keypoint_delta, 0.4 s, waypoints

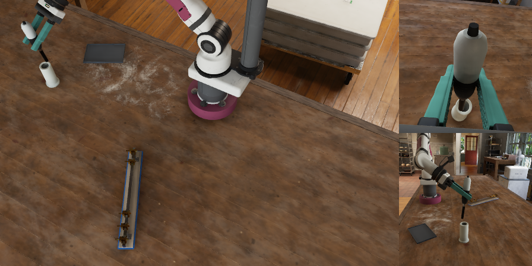R -531 874 913, -56 57 -59, -77 -9 64, 29. Camera 1848, -1 84 55, 100 1 0

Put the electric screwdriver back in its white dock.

R502543500433474543486483514
